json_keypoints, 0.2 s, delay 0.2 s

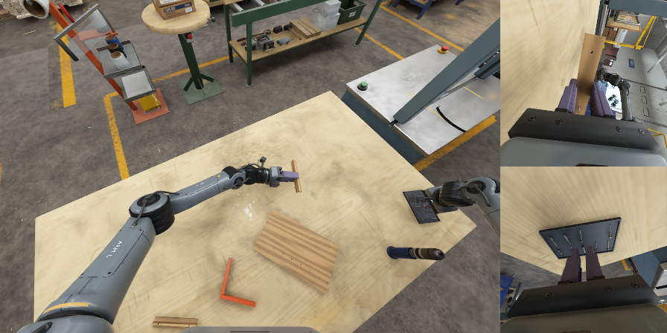R 395 -772 52, 5 -42 -91, 99 13 0, 14. L 505 -194 87, 5 -97 -24, 1 -24 97, 28. Base. Head 0 64. Camera 222 0 777, 44 0 -90, 0 -100 0
{"right": {"points": [388.1, -721.8, 160.5, 377.7, -774.3, 51.7, 411.6, -769.7, 51.7]}, "left": {"points": [499.2, -77.3, 115.2, 505.3, -199.3, 109.7, 504.7, -188.0, 63.5]}, "base": [0.0, 0.0, 0.000], "head": [0.002, 1.118]}

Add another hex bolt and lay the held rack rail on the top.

{"right": {"points": [390.6, -732.3, 158.8, 376.1, -784.0, 50.1, 410.2, -781.5, 49.7]}, "left": {"points": [498.9, -77.2, 114.9, 504.7, -196.0, 96.1, 504.4, -191.2, 76.7]}, "base": [-0.1, 0.0, 0.000], "head": [0.004, 1.118]}
